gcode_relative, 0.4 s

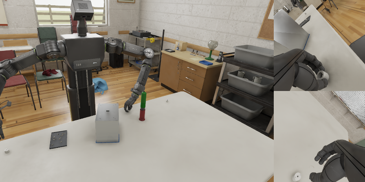R 345 -560 122, 0 0 -100, 100 0 0, 26, tips 12 20 105, 20 59 105, 6 59 105, -8 34 56, -18 33 50. L 301 248 19, 0 0 -100, -19 98 0, 15, tips 13 -26 104, 19 -54 105, 5 -54 105, -8 -34 49, -18 -34 44. Base. Camera 1346 -381 791, -75 50 -44, 53 84 5

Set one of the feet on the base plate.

T1 G91 G1 X0.0 Y0.0 Z0.0 A0.0 B0.0 C0.0 S26.1
T2 G91 G1 X2.6 Y-7.4 Z31.1 A-1.6 B-3.2 C3.7 S0.5
T2 M100 (thumb) -0.1 -0.9 -0.3
T2 M100 (ring) -0.9 -0.9 -0.5
